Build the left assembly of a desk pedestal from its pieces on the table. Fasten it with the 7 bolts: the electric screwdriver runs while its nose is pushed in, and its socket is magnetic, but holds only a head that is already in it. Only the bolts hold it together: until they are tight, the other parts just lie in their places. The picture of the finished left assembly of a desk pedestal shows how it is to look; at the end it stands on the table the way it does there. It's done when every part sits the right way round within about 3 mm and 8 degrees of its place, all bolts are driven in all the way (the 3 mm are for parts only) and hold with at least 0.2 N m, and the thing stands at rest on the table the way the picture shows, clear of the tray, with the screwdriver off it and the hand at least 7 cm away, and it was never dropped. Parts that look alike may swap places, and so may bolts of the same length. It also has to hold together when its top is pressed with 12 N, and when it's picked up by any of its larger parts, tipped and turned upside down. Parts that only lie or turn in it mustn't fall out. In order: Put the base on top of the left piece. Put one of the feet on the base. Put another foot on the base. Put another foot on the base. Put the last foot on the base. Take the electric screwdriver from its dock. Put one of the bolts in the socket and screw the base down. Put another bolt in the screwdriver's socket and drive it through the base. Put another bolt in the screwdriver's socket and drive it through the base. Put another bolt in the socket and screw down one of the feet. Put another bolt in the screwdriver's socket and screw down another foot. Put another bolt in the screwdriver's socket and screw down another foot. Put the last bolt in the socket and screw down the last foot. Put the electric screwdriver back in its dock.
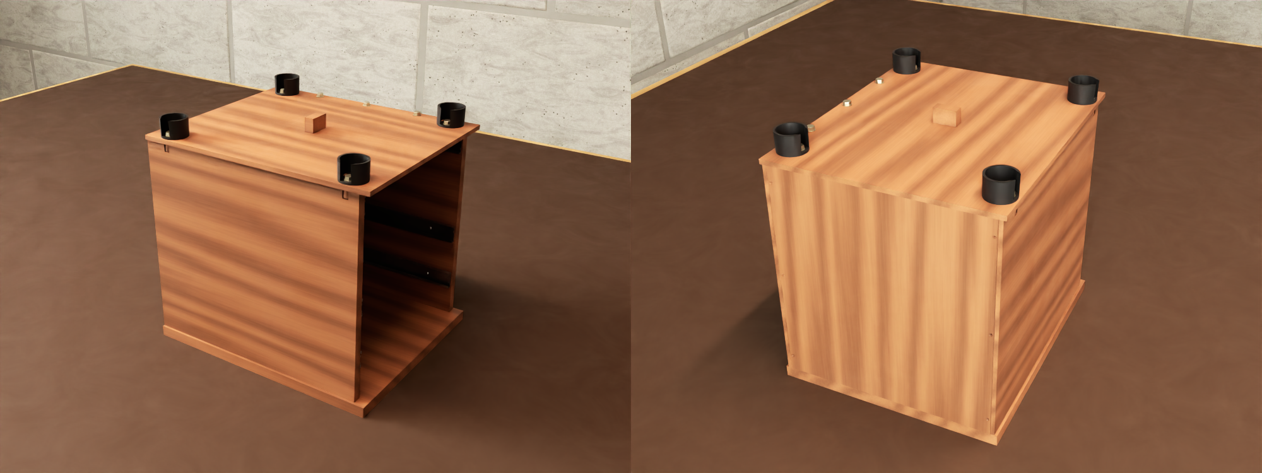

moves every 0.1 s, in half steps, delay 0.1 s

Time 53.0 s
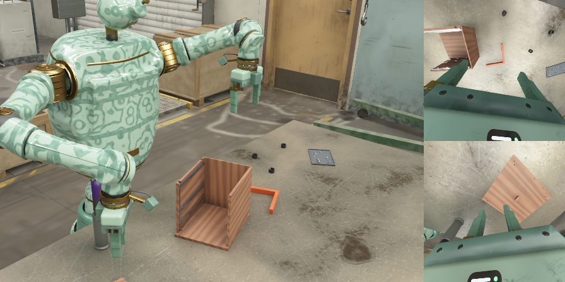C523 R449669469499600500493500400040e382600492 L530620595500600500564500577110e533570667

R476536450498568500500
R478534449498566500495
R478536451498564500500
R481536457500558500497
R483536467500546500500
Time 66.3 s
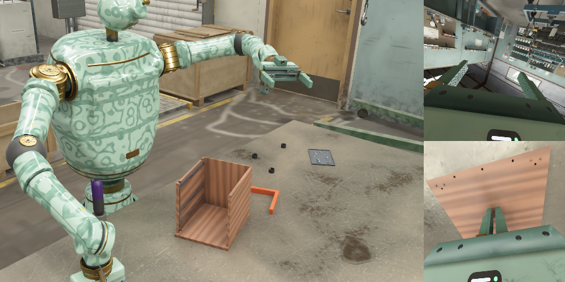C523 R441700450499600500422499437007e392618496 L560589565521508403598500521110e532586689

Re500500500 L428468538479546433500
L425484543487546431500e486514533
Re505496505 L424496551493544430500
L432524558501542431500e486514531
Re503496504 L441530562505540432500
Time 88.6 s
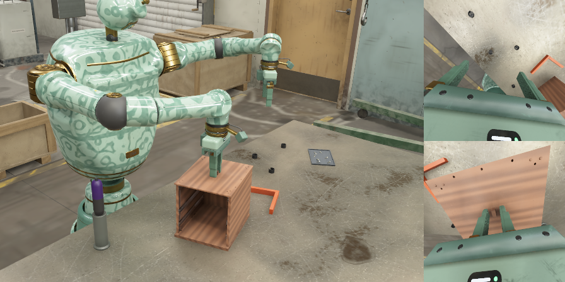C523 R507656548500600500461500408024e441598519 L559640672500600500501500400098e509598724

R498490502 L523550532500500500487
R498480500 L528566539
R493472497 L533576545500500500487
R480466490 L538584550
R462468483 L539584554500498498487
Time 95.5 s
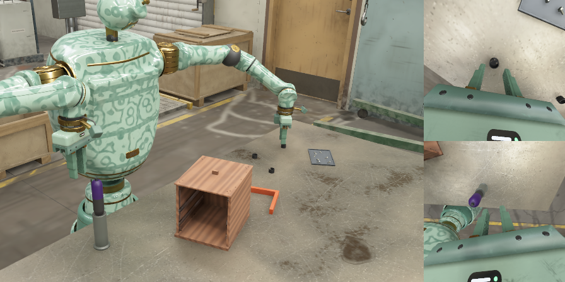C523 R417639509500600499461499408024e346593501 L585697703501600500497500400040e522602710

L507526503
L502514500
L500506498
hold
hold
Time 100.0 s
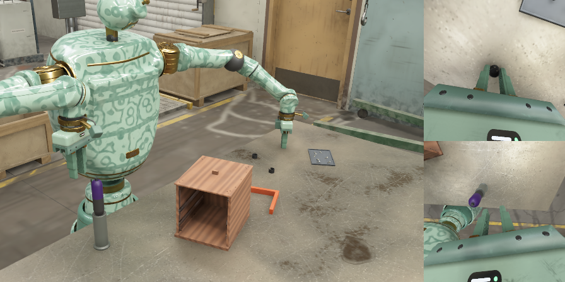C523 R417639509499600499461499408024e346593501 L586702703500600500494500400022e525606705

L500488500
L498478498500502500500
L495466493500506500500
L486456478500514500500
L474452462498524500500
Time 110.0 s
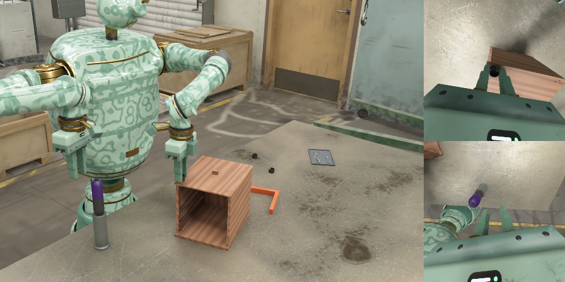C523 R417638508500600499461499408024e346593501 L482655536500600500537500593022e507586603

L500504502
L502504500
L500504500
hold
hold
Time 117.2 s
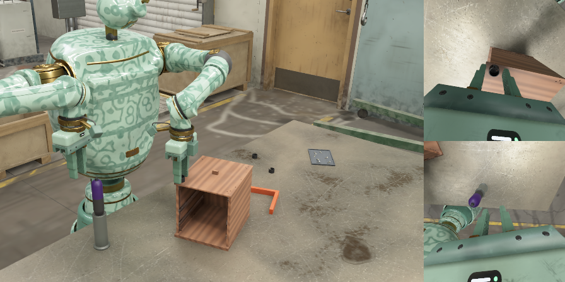C523 R417638508499600499461499408024e346593501 L482655536499600500537500593037e507586603

L503470507
L514466520
L527468533
L542476551500498500500
L556488567
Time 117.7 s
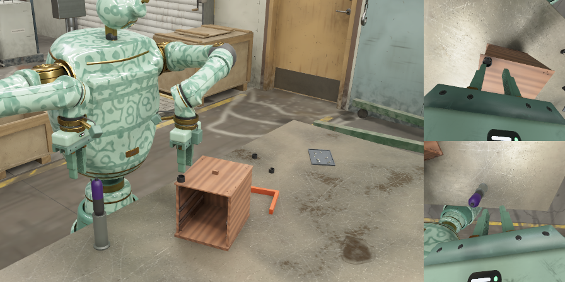C523 R417638508500600499461499408024e346593501 L486648542499600500537500593037e511581607

L566492577
L571492584502498500500
L572490588
L570490588502498500500
L568492589e541498596
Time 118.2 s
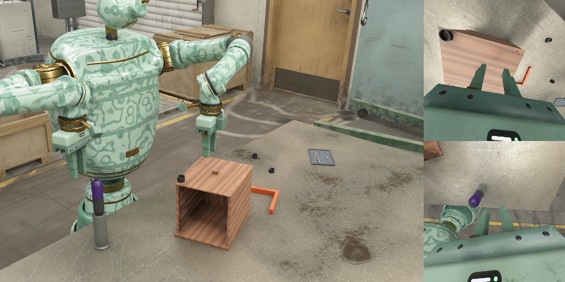C523 R417638508500600500461499408024e346593501 L504645562500600500536501593037e526577627

L568492587502498500504
L568494587
L565496585502498500497
L562504580
L560518578502498500500
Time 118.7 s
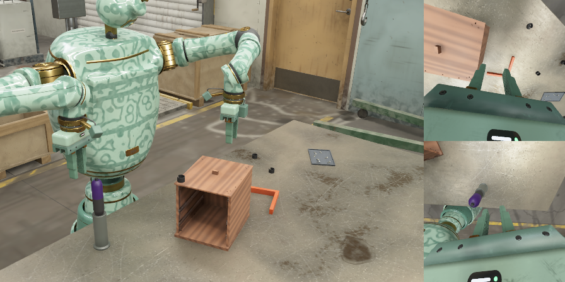C523 R417638508500600500461499408024e346592501 L521644584500600499534501594038e534576653

L558536576500498500500
L554548571500498500500
L556556571
L558560570502498500500
L558562568502496500500
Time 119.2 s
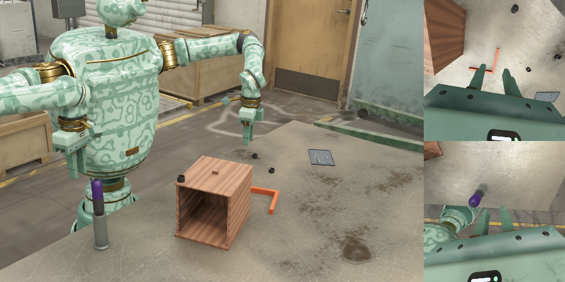C523 R417638508500600499461499408024e346592501 L537655604499600499533501594038e535582673

L556564569500496500505
L554562569
L555558573
L555556573502498498497
L555560575
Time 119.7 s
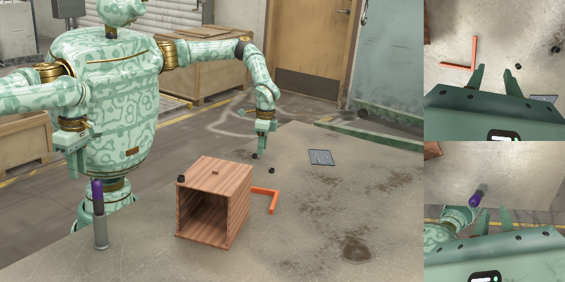C523 R417638508500600499461499408024e346592501 L552672622499600499531501595043e534590686

L554560569500498500500
L553558563
L542552551500498498500
L532550541
L521536524
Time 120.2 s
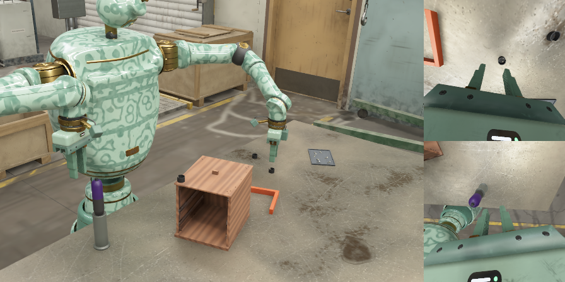C523 R417638508500600499461499408024e346592501 L565687639499600500529501596040e531597693

L511522512
L503510504
hold
hold
hold
hold
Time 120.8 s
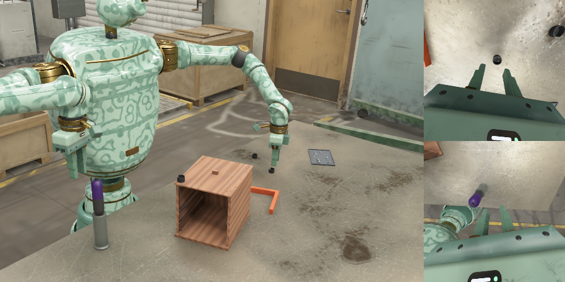C523 R417638508499600499461499408024e346592501 L567692641500600500529501596040e532600692

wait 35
L498504502500502500500
L497512505500504500500
L491522506500506500500
L487530507500508500500
L489532504500508500500
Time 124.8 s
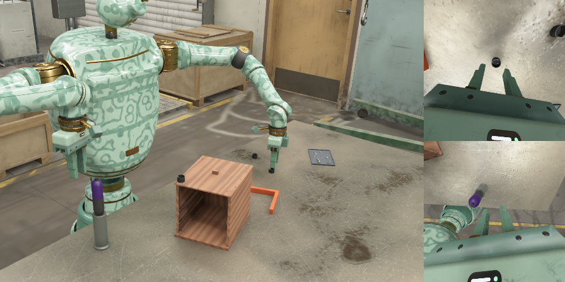C523 R417638508499600499461499408024e346592501 L566695642500600500532500595040e531601692

L493530503500506500500
L496522503
L499514504
L500506502
hold
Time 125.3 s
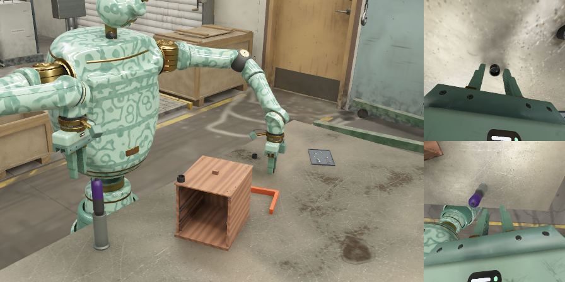C523 R417638508500600499461499408024e346592501 L565701643500600500536500593040e532603691

hold
L498498500500500500460
hold
hold
hold
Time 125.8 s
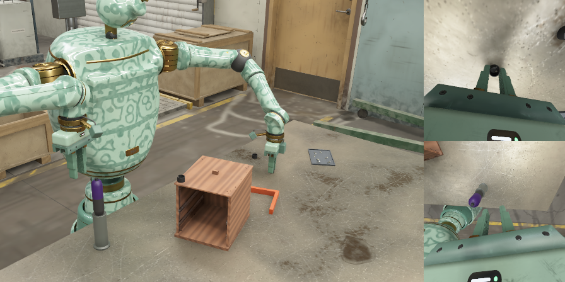C523 R417638508499600499461499408024e346592501 L565701643500600500536500593021e532603691

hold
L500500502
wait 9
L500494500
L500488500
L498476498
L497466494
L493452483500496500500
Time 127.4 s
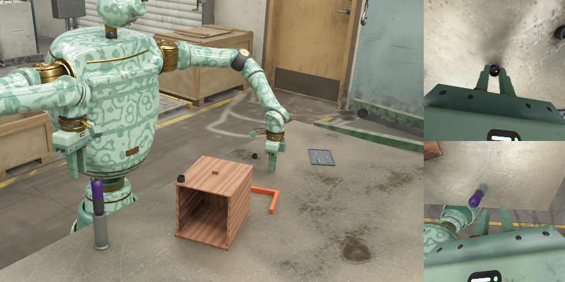C523 R417638508499600499461499408024e346592501 L565699643500600500536501593021e531602692

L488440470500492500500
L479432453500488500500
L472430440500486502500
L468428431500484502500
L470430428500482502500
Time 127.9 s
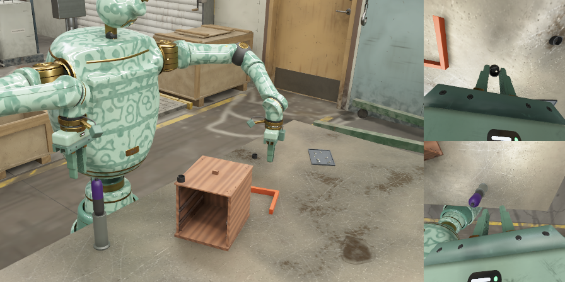C523 R417638509499600499461499408024e346592501 L561683633500600499528501596022e532597692

L470428428500484500500
L468428429500484500500
L468424431500484500500e509464453
L473428434500484500500
L473430432500484500500
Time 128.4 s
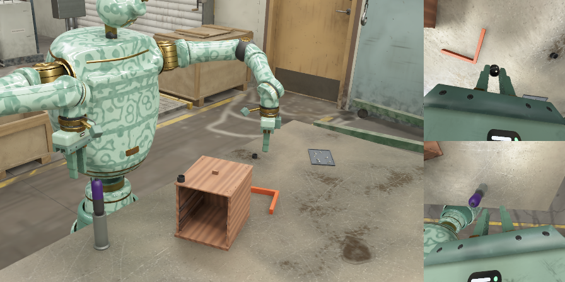C523 R417638508499600499461499408024e346592501 L552664614500600500513500599021e535589682

L468436431500482502500
L467446423500484502500
L464464417500484500500
L462478410498484500500
L459488406498484500500
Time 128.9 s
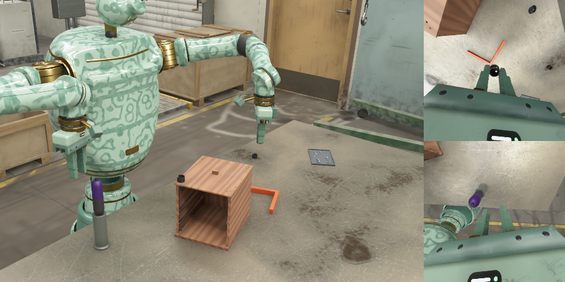C523 R417638508499600499461499408024e346591501 L544649595499600501498499600021e536582665

L457490406498484500500
L457488404500482498500
L460490408500484498500
L465496415498486500500
L473504434498490500500
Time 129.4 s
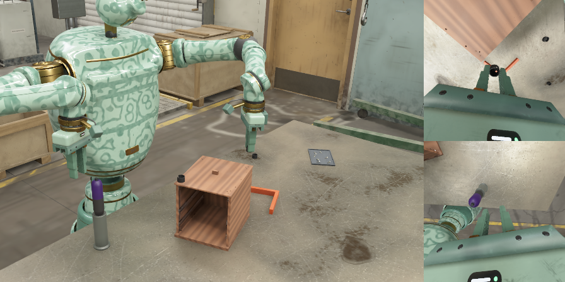C523 R417638508499600499461499408024e346591501 L533646570499600501482499598021e532581641

L479510455498492498500
L489514476
L496512491498498500500
hold
hold
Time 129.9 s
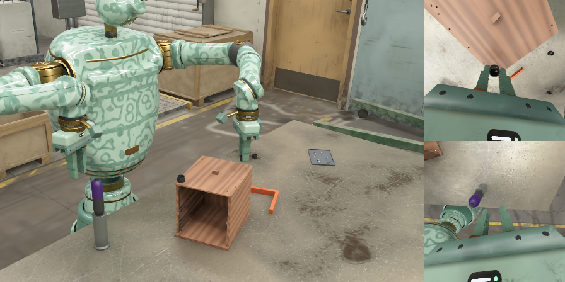C523 R417638508499600499461499408024e346591501 L528649558499600500476500597021e528584631

L500500502
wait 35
L500500502
L502502502
L505506503
L505506503
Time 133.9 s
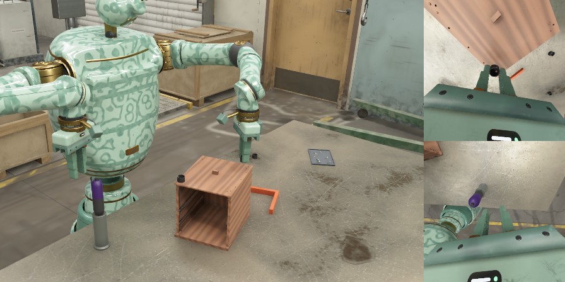C523 R417638508500600499461499408024e346591501 L529649559499600500476500597021e529584631

L507506503
L507508505
L507508505
L507508505
L507506503
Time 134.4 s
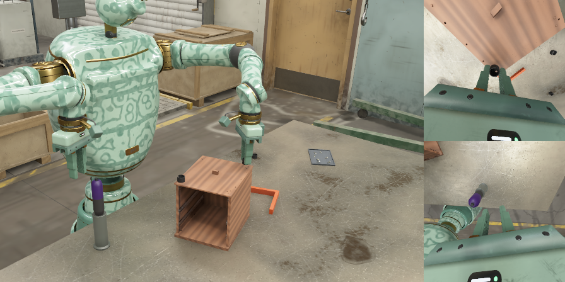C523 R417638508500600499461499408024e346591501 L531651560499600500476500597021e529586631

L507508503
L504508501
L504508501
L502506502
L500506502
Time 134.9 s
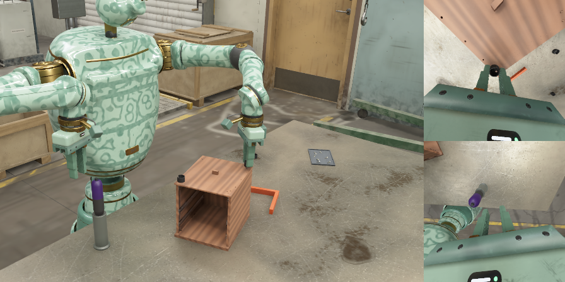C523 R417638508499600499461499408024e346591501 L532654560499600500476500597021e529587632

L500504502
hold
L500502500
L500504500
hold
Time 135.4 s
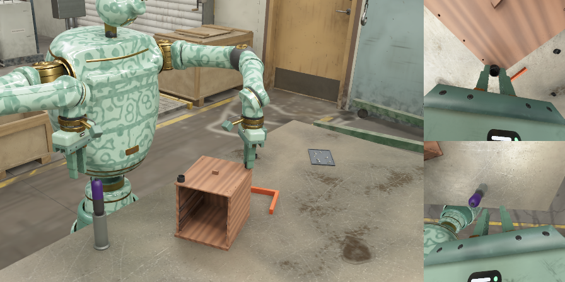C523 R417638508500600499461499408024e346591501 L533655560499600500476500597021e529588632

L500506502
R500500500 L500508502
hold
hold
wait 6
L500508502502500500515
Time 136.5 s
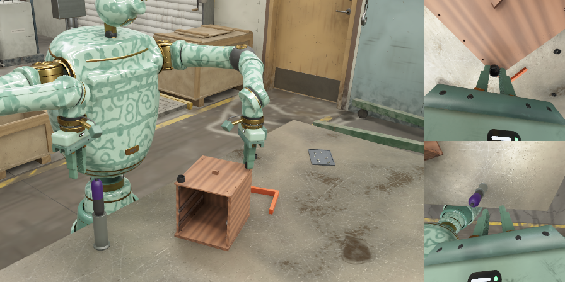C523 R417638508500600499461499408024e346591501 L533655560499600499476501597021e530588632

L498504502
L498500502
hold
hold
L500498500
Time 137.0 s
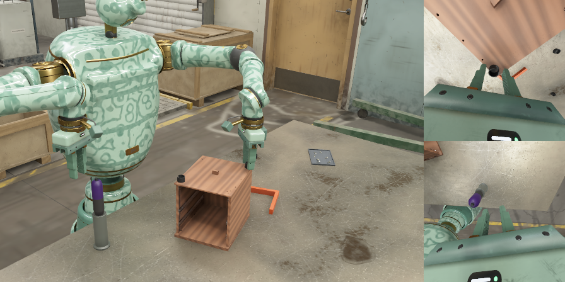C523 R417638508500600499461499408024e346591501 L533655560499600500476500597036e529588632

hold
hold
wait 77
L500500500
L500502500
L500504500
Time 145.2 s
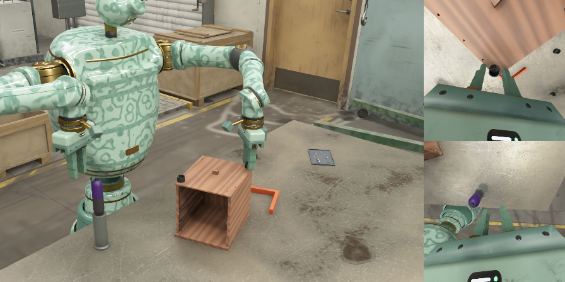C523 R417638508499600499461499408024e346591501 L533655560499600500476500597036e529588631

hold
hold
L500498502500500500464
hold
hold
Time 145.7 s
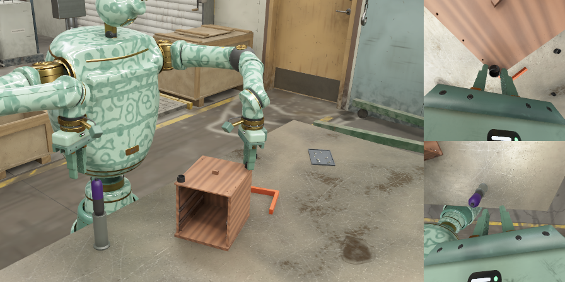C523 R417638508500600499461499408024e346591501 L533656560499600500476500597022e529588631

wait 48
L498498500
L498496500
L498494500499502496500
L498494500500504492500
L498496502502506489500
L498498500504508487500
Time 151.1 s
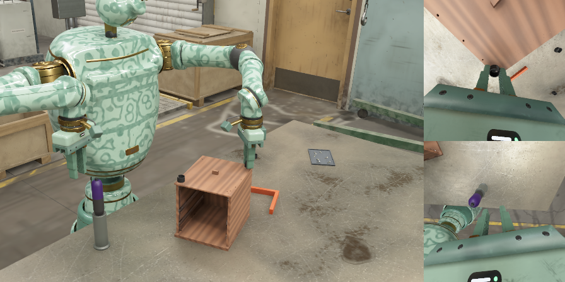C523 R417638508499600499461499408024e346591501 L533655560502600500477500597021e529587631

L498498500502506487500
L498498502502504491500
L498498502501504496500
hold
hold
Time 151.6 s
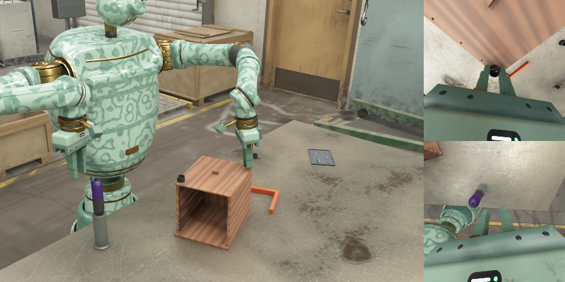C523 R417638508499600499461499408024e346591501 L532655560510599502482500598021e528585630

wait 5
L500502500500500498500
hold
L500502502
hold
L498500502
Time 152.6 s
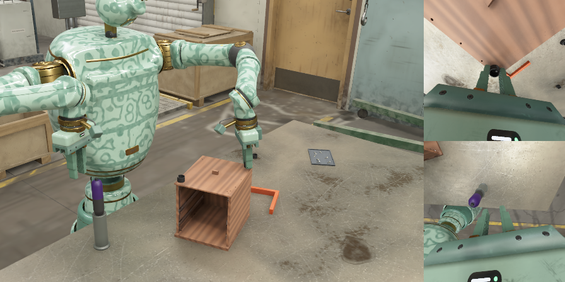C523 R417639508500600499461499408024e346591501 L532655560511599502483500598021e529585630

hold
L498500500
L500502498
hold
hold
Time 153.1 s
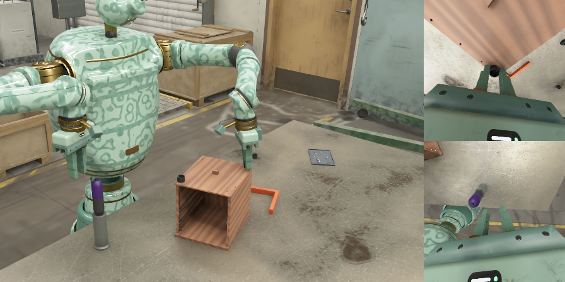C523 R417638508499600499461499408024e346591501 L532656560511599502482500598021e528585630

L500500502
hold
hold
L498502500
L498504500
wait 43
L498502500500500502515
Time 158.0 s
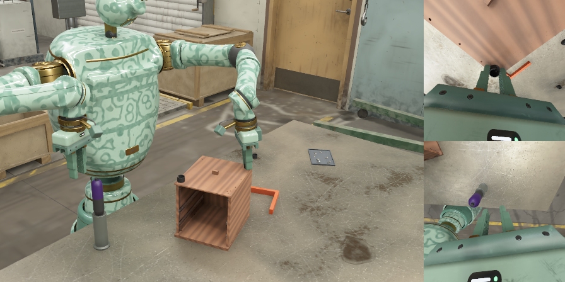C523 R417638508500600499461499408024e346591501 L532656560512599502483500598021e528586630

L498500500
L500498500
hold
hold
hold
